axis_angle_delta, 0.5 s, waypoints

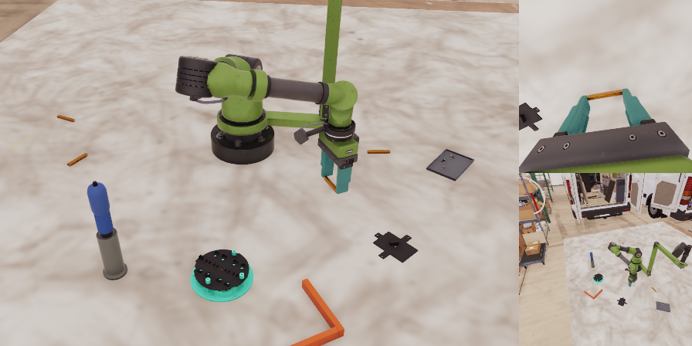R 176 246 45, 0 1 -100, -86 -51 0, 60. Camera 1184 208 787, -80 -11 -59, -13 99 0

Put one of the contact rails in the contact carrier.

position: 16.1 -10.2 1.3; rotation: 0.00 -0.01 -1.00 28.6; gripper: 5.0
